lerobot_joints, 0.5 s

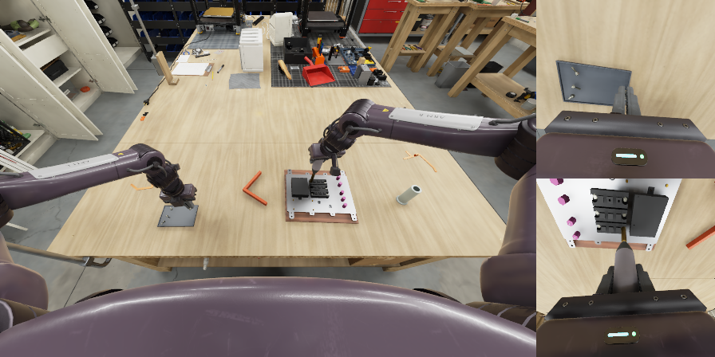R joints 96 42 -112 93 -55 -12 132, 593 -196 176, 37 5 -93, -13 99 0, 36. L joints 78 58 -108 92 -60 -4 -53, 453 318 57, 0 -6 -100, 8 -99 6, 3. Torso joints 777. Base. Head 0 55. Camera 127 1 717, 57 0 -82, 0 -100 0
{"right_j1.pos": 95.8, "right_j2.pos": 42.3, "right_j3.pos": -112.4, "right_j4.pos": 93.3, "right_j5.pos": -54.9, "right_j6.pos": -12.1, "right_j7.pos": 132.0, "right_grip.pos": 33, "left_j1.pos": 78.2, "left_j2.pos": 58.5, "left_j3.pos": -107.7, "left_j4.pos": 91.6, "left_j5.pos": -60.4, "left_j6.pos": -4.1, "left_j7.pos": -53.0, "left_grip.pos": 2, "t1.pos": 776.6, "forward.pos": 0.0, "left.pos": 0.0, "turn_left.pos": 0.0, "pan.pos": -0.1, "tilt.pos": 54.9}

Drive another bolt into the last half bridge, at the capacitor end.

{"right_j1.pos": 95.1, "right_j2.pos": 42.1, "right_j3.pos": -112.6, "right_j4.pos": 92.7, "right_j5.pos": -54.3, "right_j6.pos": -12.3, "right_j7.pos": 131.6, "right_grip.pos": 0, "left_j1.pos": 75.3, "left_j2.pos": 56.8, "left_j3.pos": -102.4, "left_j4.pos": 90.5, "left_j5.pos": -59.8, "left_j6.pos": 0.0, "left_j7.pos": -36.1, "left_grip.pos": 0, "t1.pos": 776.4, "forward.pos": 0.0, "left.pos": 0.1, "turn_left.pos": 0.0, "pan.pos": -0.1, "tilt.pos": 54.9}
